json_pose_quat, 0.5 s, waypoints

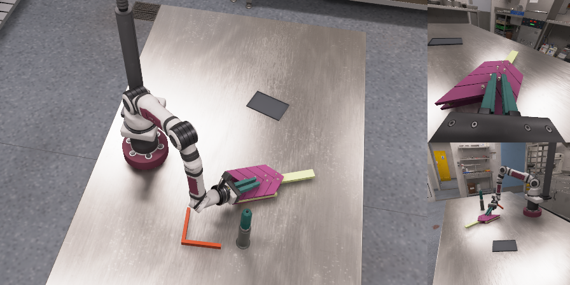R 422 -83 44, 67 66 -33, 71 -71 2, 10. Camera 445 -1022 1514, -11 59 -80, 98 19 1
{"arm": {"position": [0.422, -0.083, 0.044], "rotation": [0.214, -0.751, -0.317, -0.538], "gripper": 0.010}}

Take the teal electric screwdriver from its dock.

{"arm": {"position": [0.420, -0.114, 0.111], "rotation": [0.165, -0.783, -0.373, -0.470], "gripper": 0.048}}
